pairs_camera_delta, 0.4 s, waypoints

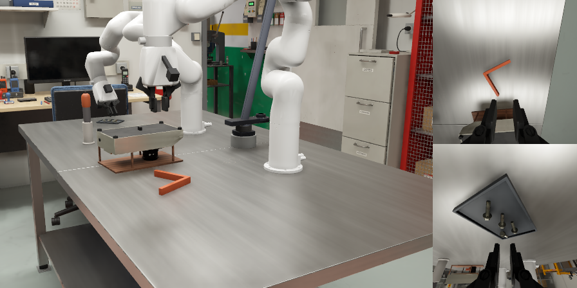R -510 -162 2289, 41 89 -20, 71 -18 68, 16. L -156 -114 1279, 0 97 23, -87 11 -48, 25. Camera 439, 0 -97 -23

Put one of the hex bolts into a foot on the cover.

R: position x=+9 y=+11 z=-7 rotation rx=-3.9 ry=-2.7 rz=-3.4 | L: position x=+66 y=-5 z=-70 rotation rx=+0.0 ry=+0.0 rz=-0.3
